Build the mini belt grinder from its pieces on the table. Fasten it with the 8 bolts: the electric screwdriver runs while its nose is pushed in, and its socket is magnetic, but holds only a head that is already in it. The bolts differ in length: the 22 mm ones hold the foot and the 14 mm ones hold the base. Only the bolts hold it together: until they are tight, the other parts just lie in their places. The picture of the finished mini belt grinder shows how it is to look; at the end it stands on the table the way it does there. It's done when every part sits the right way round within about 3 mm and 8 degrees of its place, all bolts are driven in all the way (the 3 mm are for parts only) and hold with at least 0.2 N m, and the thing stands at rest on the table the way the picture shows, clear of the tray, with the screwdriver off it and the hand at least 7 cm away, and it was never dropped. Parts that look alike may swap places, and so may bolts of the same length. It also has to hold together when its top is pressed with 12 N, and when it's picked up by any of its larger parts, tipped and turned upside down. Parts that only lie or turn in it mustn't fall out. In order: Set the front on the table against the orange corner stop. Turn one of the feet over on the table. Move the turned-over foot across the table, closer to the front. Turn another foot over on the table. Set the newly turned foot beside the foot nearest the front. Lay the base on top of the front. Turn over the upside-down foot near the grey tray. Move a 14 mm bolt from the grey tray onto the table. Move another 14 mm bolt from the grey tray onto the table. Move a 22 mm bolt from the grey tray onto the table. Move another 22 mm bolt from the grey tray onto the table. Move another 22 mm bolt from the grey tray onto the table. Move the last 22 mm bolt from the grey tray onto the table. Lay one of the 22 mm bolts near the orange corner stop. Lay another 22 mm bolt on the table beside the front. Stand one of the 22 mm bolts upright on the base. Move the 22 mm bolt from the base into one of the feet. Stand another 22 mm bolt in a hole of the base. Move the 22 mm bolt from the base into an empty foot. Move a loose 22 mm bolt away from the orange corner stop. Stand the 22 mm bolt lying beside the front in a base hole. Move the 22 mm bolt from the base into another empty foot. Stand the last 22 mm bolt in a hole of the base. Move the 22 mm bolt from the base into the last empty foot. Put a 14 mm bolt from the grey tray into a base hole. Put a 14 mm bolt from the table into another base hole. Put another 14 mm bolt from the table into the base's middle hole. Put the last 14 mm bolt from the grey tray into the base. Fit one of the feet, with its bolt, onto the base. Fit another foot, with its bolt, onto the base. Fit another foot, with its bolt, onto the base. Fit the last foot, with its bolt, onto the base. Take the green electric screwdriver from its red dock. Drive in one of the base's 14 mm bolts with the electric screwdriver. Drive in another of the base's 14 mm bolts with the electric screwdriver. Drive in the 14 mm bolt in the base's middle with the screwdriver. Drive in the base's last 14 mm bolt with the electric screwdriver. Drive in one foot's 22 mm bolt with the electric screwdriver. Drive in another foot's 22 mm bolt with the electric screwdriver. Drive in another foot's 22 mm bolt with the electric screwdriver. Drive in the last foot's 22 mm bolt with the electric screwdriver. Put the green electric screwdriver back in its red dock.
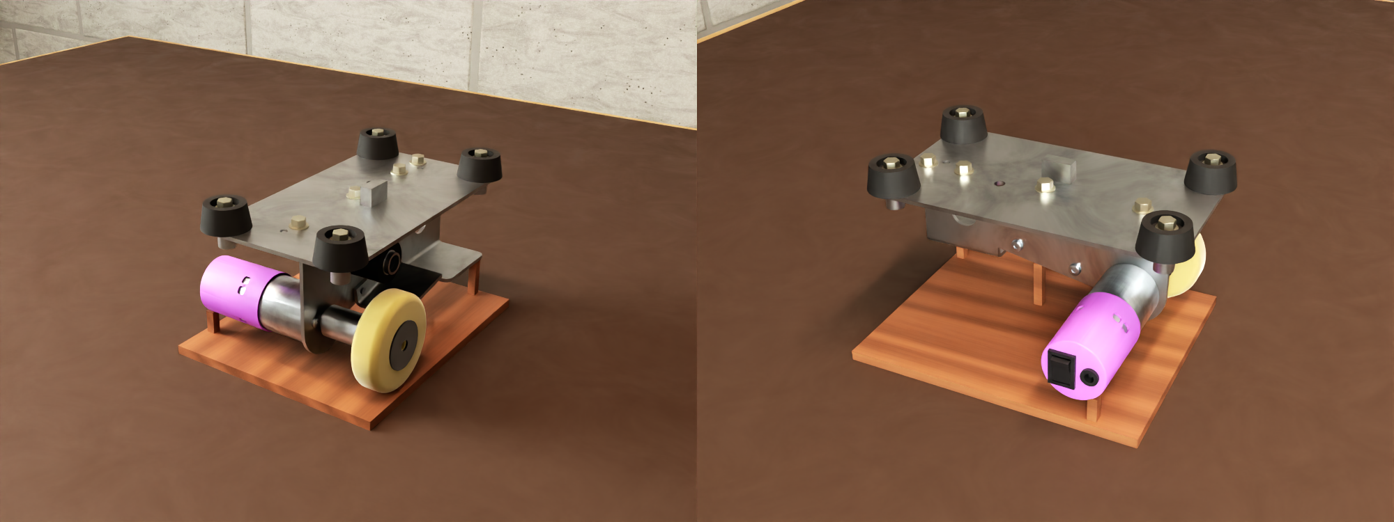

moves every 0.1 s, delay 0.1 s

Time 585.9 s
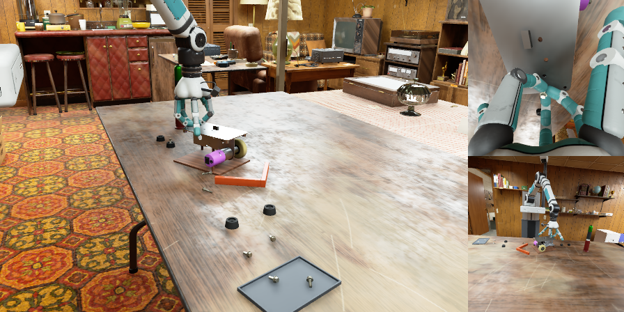C520 R468586546499600500401499511002t500491633i611464631m504505634r493509634l387463629e423452489

R500496499i494502505l506502505
R500493499i494502505m499498498r502495497l506502505
R500491498i494502505l506502505
R500491498i495502504l506502505
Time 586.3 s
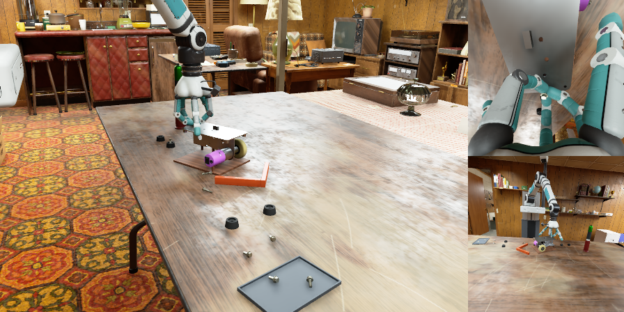C520 R468586546499600500401499511001t500493633i606465635m505506633r495509634l393465634e423451489

R500493499i498501501
Rr502495496l501500501
Ri499500500m499499499
Ri496501502l499500499
